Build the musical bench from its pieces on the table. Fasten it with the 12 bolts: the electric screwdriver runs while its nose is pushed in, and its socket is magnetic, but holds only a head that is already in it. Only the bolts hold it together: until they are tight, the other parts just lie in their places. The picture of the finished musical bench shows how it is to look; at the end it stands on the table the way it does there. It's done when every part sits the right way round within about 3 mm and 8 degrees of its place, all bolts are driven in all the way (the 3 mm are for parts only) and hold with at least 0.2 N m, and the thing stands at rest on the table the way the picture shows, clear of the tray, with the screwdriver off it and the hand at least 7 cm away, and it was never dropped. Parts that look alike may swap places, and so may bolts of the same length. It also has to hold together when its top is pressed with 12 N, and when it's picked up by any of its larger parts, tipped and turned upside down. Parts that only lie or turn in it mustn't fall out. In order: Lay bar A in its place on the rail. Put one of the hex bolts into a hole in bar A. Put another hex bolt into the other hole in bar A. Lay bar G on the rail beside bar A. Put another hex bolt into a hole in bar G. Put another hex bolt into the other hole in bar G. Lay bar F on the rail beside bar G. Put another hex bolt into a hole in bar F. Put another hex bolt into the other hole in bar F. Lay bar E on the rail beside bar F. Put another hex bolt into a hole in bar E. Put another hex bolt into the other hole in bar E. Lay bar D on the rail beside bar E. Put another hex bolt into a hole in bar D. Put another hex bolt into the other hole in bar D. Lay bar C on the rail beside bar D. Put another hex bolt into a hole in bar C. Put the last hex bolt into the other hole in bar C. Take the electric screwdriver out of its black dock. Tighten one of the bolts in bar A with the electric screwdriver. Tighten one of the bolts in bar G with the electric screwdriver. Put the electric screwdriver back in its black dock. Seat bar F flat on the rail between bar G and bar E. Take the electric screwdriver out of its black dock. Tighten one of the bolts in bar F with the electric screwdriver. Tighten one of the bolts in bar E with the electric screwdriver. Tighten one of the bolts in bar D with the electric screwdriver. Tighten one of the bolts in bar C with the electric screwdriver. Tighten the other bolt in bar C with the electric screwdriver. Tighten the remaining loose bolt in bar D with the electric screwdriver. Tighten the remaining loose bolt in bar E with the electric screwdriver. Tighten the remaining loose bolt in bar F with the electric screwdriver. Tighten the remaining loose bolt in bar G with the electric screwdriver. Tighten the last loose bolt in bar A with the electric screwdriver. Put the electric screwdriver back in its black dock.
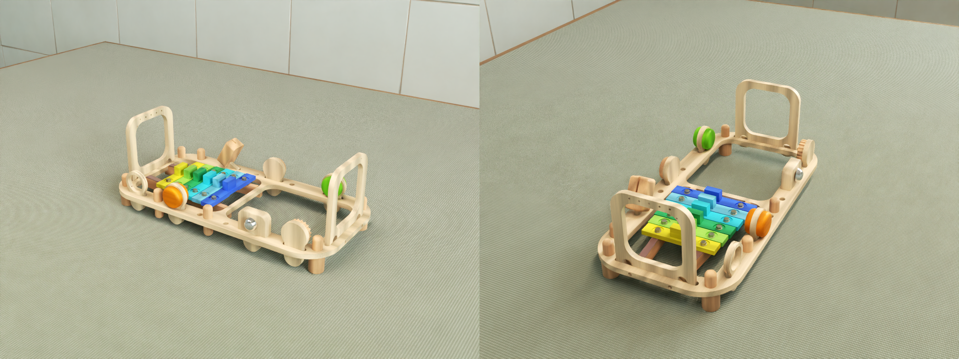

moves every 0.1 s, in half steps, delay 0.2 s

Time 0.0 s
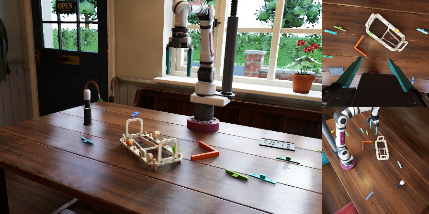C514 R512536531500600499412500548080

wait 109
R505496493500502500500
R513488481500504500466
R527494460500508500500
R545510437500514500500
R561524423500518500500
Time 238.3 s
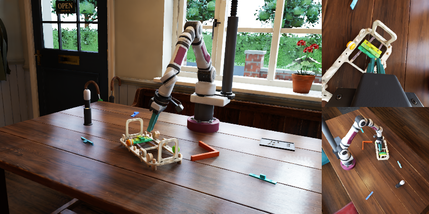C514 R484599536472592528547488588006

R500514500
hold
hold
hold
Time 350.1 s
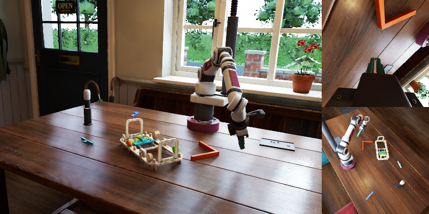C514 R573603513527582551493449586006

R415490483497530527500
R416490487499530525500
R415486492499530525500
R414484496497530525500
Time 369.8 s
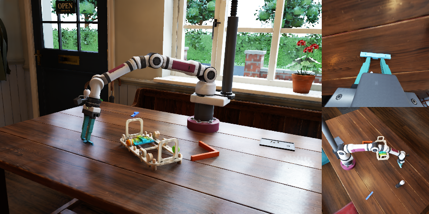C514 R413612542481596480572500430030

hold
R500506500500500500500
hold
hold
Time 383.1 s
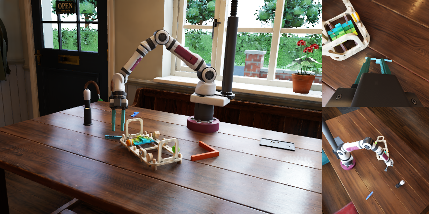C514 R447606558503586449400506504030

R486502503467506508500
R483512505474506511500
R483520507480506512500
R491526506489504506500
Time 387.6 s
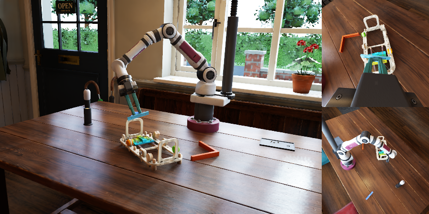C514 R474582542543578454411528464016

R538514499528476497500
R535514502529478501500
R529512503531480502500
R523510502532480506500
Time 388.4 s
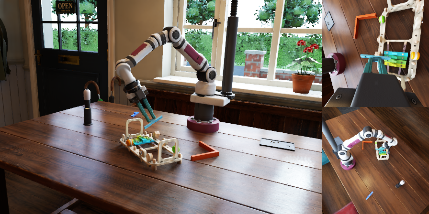C514 R487587542548588505423545454016

R502504498528486519500
R497504494526486521500
R492504491525488524500
R490504490522488528500
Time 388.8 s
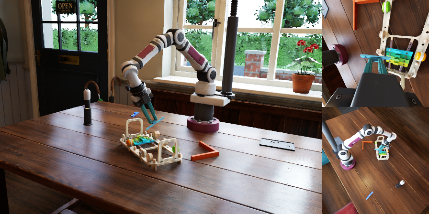C514 R488588542535589529423545455016

R490506488522488528500
R488506482520490531500
R488504478516492532500
R487504474515490534500
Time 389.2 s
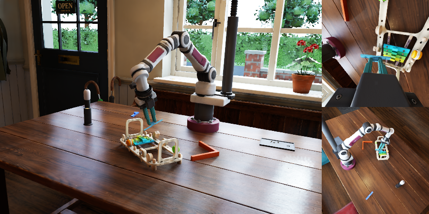C514 R486589540517588544419538455016

R487504472513490534500
R488504468509490535500
R489506463507492535500
R491516461505492536500
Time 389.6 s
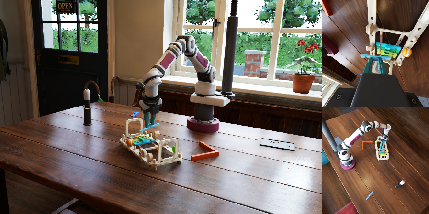C514 R484590535493583555415523453016

R493528463502492532500
R496544476500494520500
R498554490500496508500
R498546498
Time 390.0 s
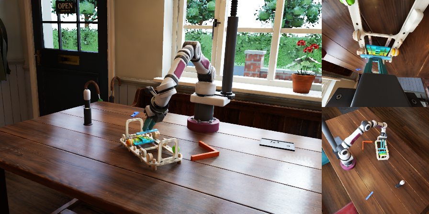C514 R482594527469576557414504449016

R500530500
R500514500
hold
hold
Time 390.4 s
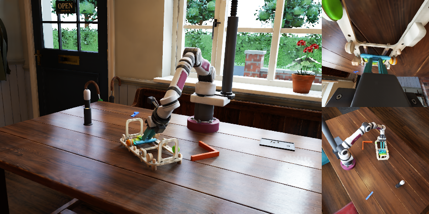C514 R482603526466575556415500448016

R500500500
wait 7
R498504502498500500500
R497506505
R497506505
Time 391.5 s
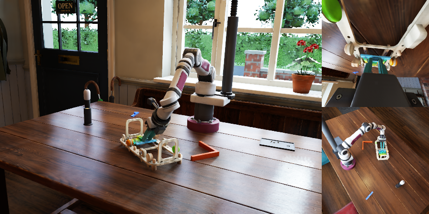C514 R481604526466575556415500448016

R501506504500500498500
R500504502
hold
hold
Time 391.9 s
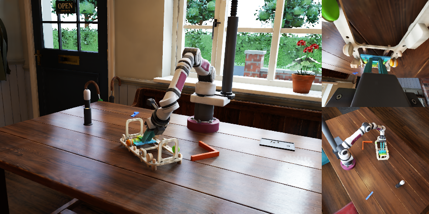C514 R481605527466576555415500448016

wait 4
R502502500
R502502500500500502500
hold
hold
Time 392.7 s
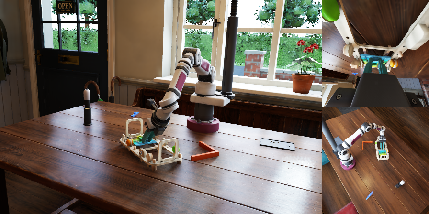C514 R481605527466576555415500448016

R500500500
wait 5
R500502500
R500506500
hold
hold
hold
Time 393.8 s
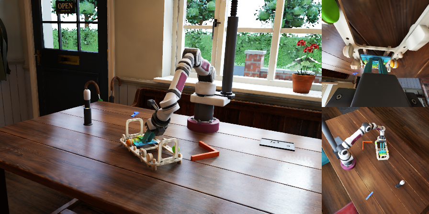C514 R481606527466576556415500448016

hold
hold
hold
hold
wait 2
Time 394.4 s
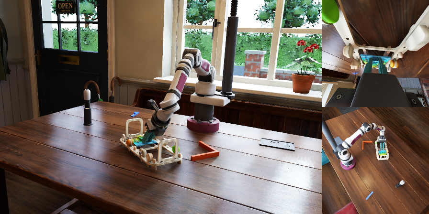C514 R481606527466575556415500448016

hold
R500504500498500500514
R500502500498500500506
R500500500
hold
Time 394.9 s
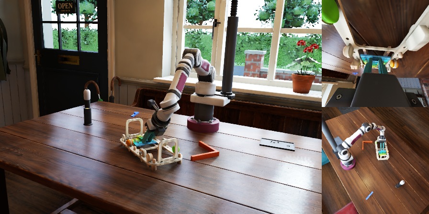C514 R481606527465576556415500448029

hold
hold
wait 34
R502494498
R503476493
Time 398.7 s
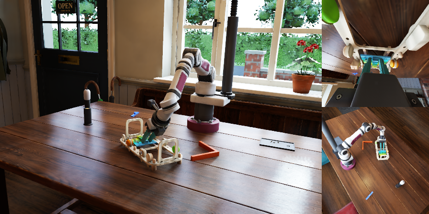C514 R481606527465576555415499448022

R510458488500500500489
R528446476498498500500
R549444466496496501500
R569456456494494499500
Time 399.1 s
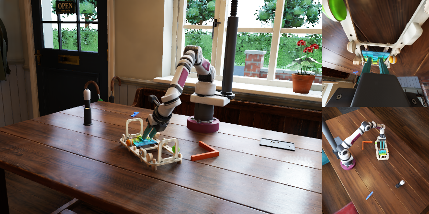C514 R483599525465576555415499447022

R583470452491494498500
R590476450491494498500
R595478454491494498500
R596480458491494498500
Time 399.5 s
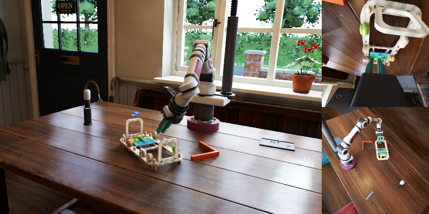C514 R498591515463579549417496444011

R597486463493494497500
R602498469493492497500
R605512472493492495500
R605520476493494495500
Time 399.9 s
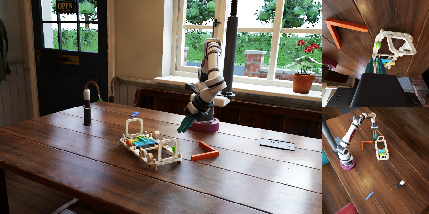C514 R521587506461582542421494439011

R604524480493494495500
R606524488493494493500
R607522494493494493500
R608520498493494493500
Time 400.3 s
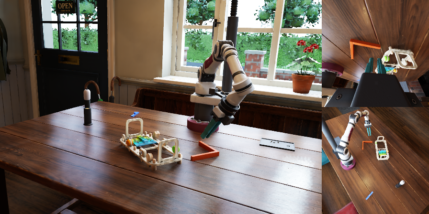C514 R543591502461585536424493435011

R606518502495494493500
R607520506495494493500
R604520513495494495500
R603520519497496494500
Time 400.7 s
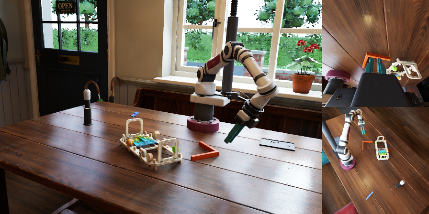C514 R566595503463588530427492432011

R602520522497496493500
R602520526497494493500
R604518531497494493500
R600516536497494493500
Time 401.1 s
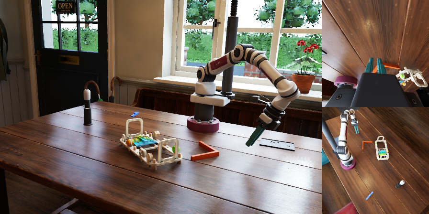C514 R587599508464590526430493429011

R597514541499494492500
R594516545499496492500
R593518550499496492500
R592518556499494494500
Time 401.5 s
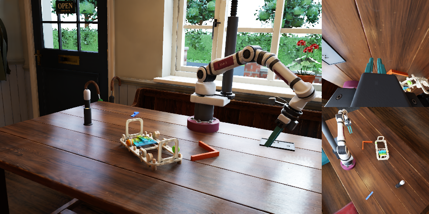C514 R608602516467592523433494426011

R591516560501494494500
R587516563500496492500
R586514567500496492500
R582512570501496494500
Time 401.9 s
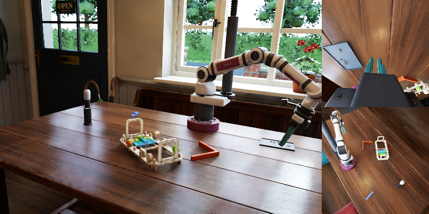C514 R627605529469593521436496423011

R576512571503496493500
R564516567503496493500
R549520556503496495500
R528524531
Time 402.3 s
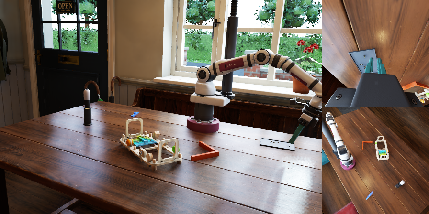C514 R642607543472594520439499421011

R510526510
R500518502
hold
hold
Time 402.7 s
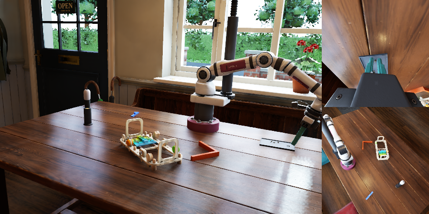C514 R646612547472594521439500420011

hold
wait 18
R498500502
R489500508500498500500
R480502512500496498500
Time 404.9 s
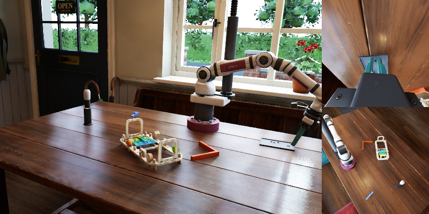C514 R646612547473594521439500421011

R480506514
R484510513500498500500
R491510508
R496510503
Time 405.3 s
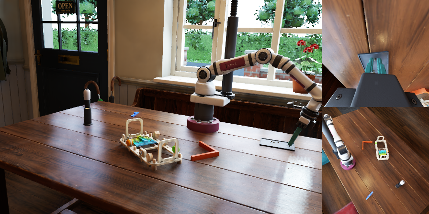C514 R643613549474594520441501420011

hold
R500502500500500500495
hold
hold
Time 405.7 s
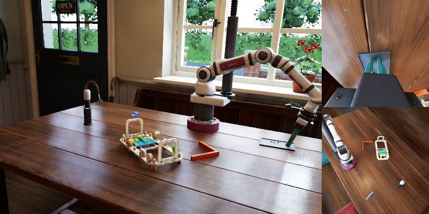C514 R641614550473594520441500419011

hold
R500500500500500500497
hold
hold
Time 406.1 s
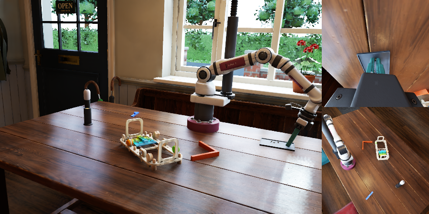C514 R641614550473594520441500419006

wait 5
R500498500
R500490500500506500500
R500484500500512500500
R500488500500522500500
R498494500500532500500
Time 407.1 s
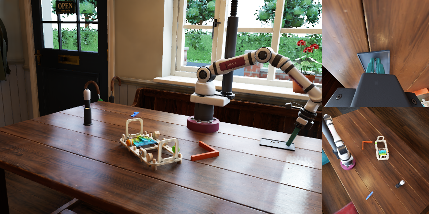C514 R642613550474594521438500422006

R498498500500536502500
R500500502500538502500
R500500502500538500500
R500500500500538500500
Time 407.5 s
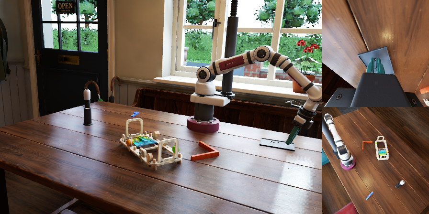C514 R641612551479594527420500440006

R498500500500538500500
R498500500500538500500
R500498500500538498500
R500500502500538500500
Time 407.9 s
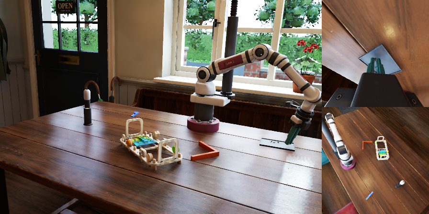C514 R641612551487594531408500461006

R498500502500538500500
R498500500500538500500
R498500500500538500500
R500498502500538500500
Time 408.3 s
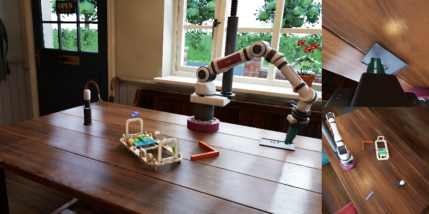C514 R641612551496594533401500488006

R500500502500536500500
R500502500500536500500
R498500500500538500500
R498500500500536500500
